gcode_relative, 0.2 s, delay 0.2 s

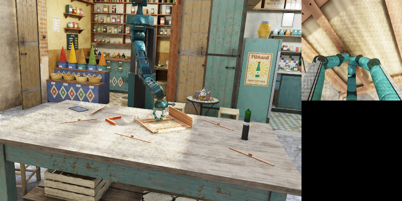R 371 288 33, -6 -3 -100, 95 -32 -5, 3, tips 0 -15 151, 1 0 148, -13 7 151. Base. Camera 2163 633 605, -95 -22 -23, -24 97 5

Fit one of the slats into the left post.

G91 G1 X0.0 Y0.0 Z0.0 A0.0 B0.0 C0.0 S9.0
M100 (thumb) 0.0 -4.0 0.5
M100 (index) 2.7 0.6 0.2
M100 (middle) -4.1 1.6 0.6
